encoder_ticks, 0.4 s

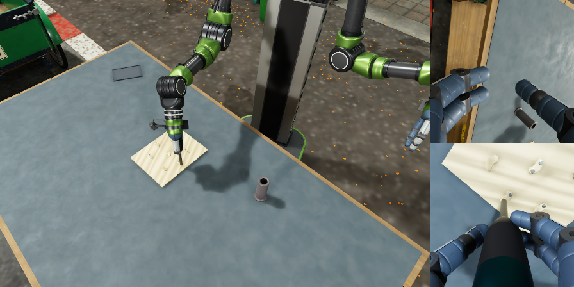R joints -1 19 79 20 -63 147, 644 -174 124, 1 0 -100, -87 -50 -1, 22, tips 0 -21 144, 12 16 146, -12 20 146. L joints 68 1 112 70 -86 114, 400 542 257, 54 -8 -84, 82 -15 55, 26, tips 0 22 146, 12 -21 147, -12 -21 147. Torso joints 699. Base. Camera 1194 251 992, -56 -28 -78, -44 90 0
2034,2262,2947,2281,1335,3725,22,0,-21,144,12,16,146,-12,20,146,2825,2063,3318,2845,1071,3349,26,0,22,146,12,-21,147,-12,-21,147,699,0,0,2048

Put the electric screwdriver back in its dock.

2034,2260,2938,2281,1343,3721,7,0,0,136,12,0,139,-12,1,139,2824,2064,3318,2844,1071,3350,26,0,22,146,12,-20,147,-12,-21,147,698,0,0,2048
